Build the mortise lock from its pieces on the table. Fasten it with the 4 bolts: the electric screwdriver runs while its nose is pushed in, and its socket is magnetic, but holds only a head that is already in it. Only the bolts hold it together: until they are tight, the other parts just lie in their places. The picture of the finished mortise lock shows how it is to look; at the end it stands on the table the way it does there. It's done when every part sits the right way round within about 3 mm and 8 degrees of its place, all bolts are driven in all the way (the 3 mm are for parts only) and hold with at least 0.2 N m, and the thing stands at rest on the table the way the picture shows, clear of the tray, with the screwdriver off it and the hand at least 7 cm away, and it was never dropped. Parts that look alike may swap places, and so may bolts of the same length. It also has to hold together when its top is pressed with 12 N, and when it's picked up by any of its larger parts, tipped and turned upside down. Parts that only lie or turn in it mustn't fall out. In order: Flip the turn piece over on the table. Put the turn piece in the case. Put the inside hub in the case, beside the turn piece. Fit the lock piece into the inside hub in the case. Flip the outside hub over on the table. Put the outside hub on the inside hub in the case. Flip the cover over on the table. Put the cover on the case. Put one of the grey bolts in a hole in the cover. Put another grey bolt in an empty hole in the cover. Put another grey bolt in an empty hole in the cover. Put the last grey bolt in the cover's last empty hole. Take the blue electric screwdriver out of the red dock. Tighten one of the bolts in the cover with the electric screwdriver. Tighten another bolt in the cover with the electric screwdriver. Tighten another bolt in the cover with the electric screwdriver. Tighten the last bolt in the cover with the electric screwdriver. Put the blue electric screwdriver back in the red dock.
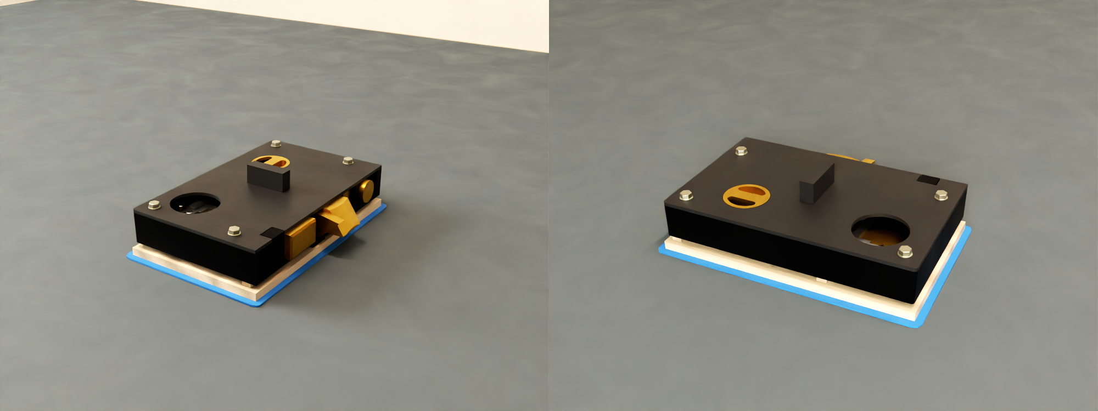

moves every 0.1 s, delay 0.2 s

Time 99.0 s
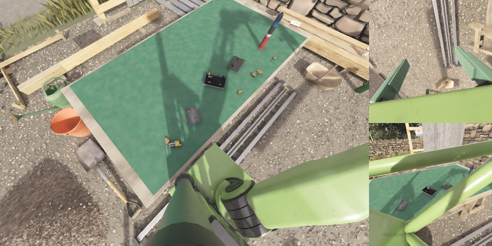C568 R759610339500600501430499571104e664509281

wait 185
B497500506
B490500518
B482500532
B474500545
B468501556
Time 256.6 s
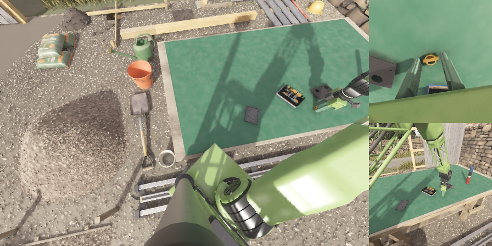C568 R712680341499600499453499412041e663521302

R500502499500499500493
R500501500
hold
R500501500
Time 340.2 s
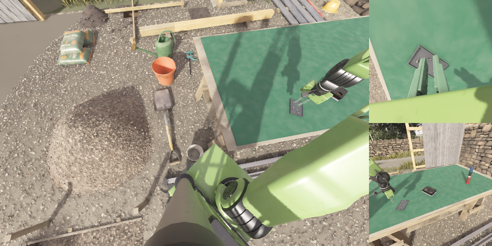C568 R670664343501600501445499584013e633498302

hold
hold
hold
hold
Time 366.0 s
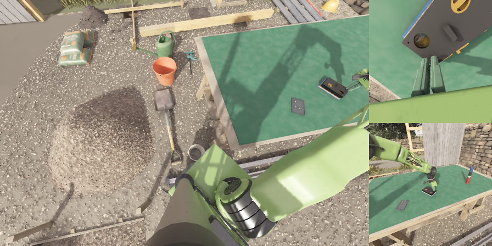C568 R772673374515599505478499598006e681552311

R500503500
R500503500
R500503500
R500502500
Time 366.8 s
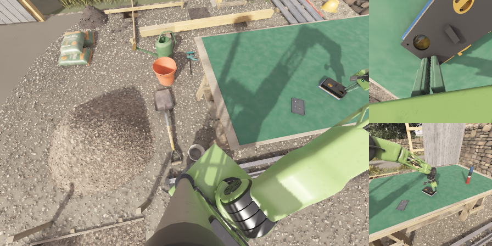C568 R772675374515599504478500598006e682553311

hold
hold
hold
hold
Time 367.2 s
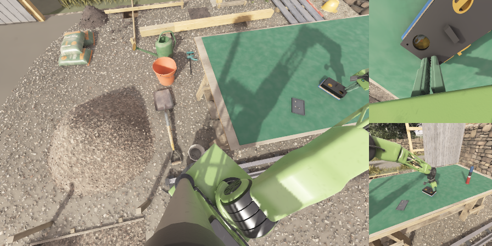C568 R772674374515599505478499598006e681552311

hold
R500501499
R500502498
hold
R500502499
hold
R501502500
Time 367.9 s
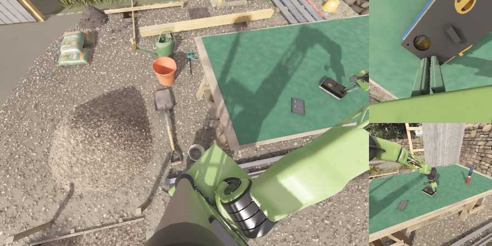C568 R772675374515599505478499598006e682552311

R501502501
hold
R500502501
R499502501
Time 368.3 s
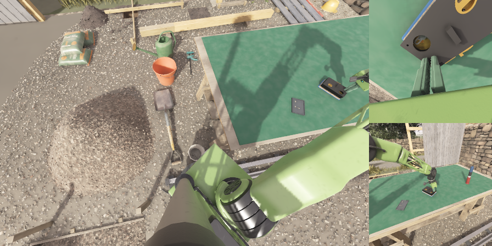C568 R772675374515599505478499598006e682553311

hold
hold
R499501500
R499501499
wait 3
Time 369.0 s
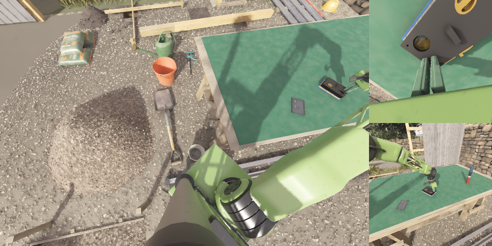C568 R772675374515599505478499598006e682553311

R500502501
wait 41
R500501501499500504500
R499500500498500508500
R499499500499500507500
R500499500500500503514
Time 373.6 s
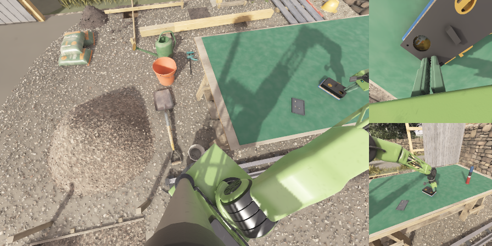C568 R772675374511599503479499598006e683556311

R500500500500500501504
hold
R501499500
R501497500
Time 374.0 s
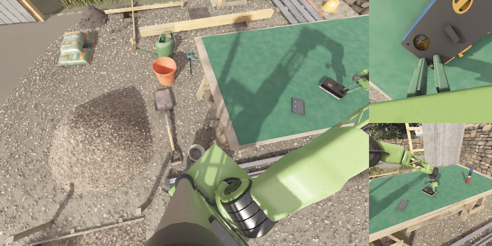C568 R771675374506600503479499598009e684557311

R499491499
R497483499501501501504
R484481494503504506500
R467484487506508513500
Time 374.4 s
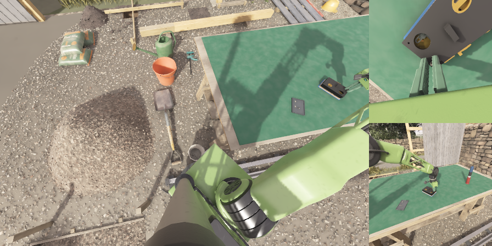C568 R771672374506600503479498598011e683554310

R457488482508511517500
R453494481508512518504
R451498481507512519500
R451497481507512520503
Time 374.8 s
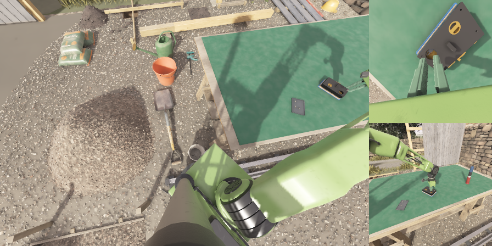C568 R757666368488598513493486599018e681542302

R451498481507512520500
R450500481506513520500
R451502481506513520500
R453503482506514520503
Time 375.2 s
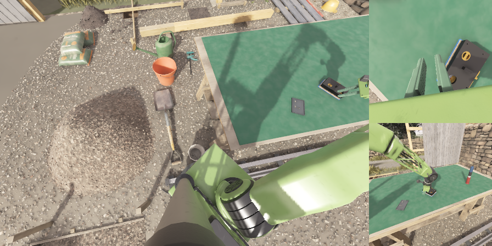C568 R733666358462588529520478595020e680534294

R453503482505514520500
R453504481505515520500
R453506483504516520500
R454507484503516520500
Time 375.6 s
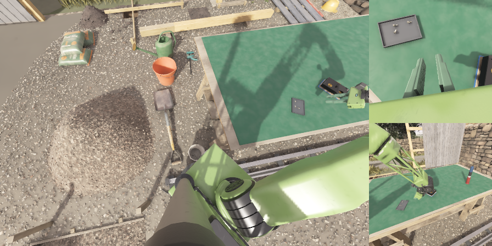C568 R712668349447572546547480586023e682530286

R458509487503515519500
R463512490502514518500
R471512494501511514500
R481510498501507509500
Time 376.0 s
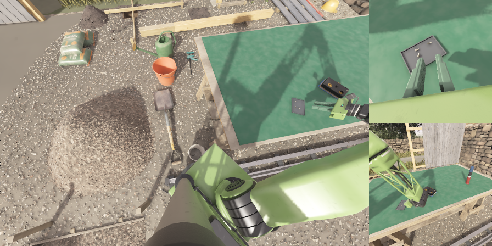C568 R696672343442556560567491573023e685532283

R491505500
R497502499500501502500
hold
R500501500
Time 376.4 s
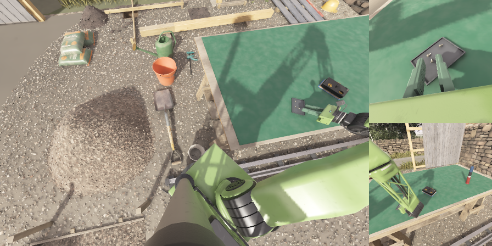C568 R688676342442548566575499567023e687535283

hold
hold
hold
hold
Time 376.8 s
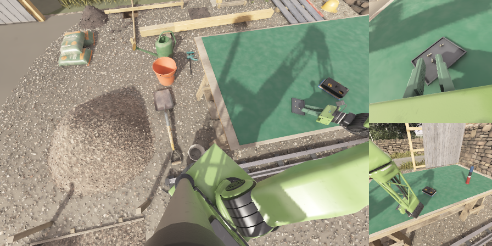C568 R688676342442548566575499567023e687535283

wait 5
R500500500500500500490
R499501501
R498502502
R497503503
R497503503
R498503503
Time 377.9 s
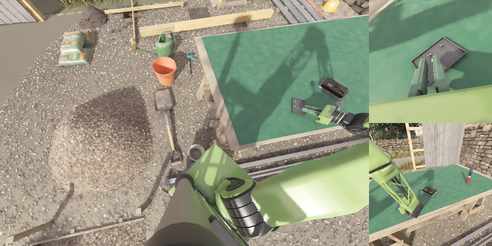C568 R688677343442548566575499567013e687536284

R498503504500499499500
R497504504
R497504503
R497504503
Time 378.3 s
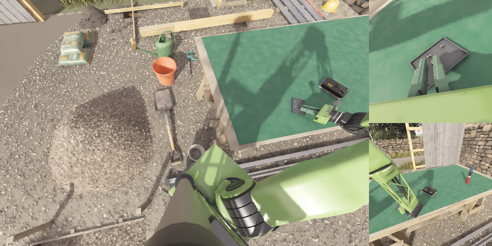C568 R686678344442549565574498567013e687537286

R497503504
R498504503
R500504501
R500504500
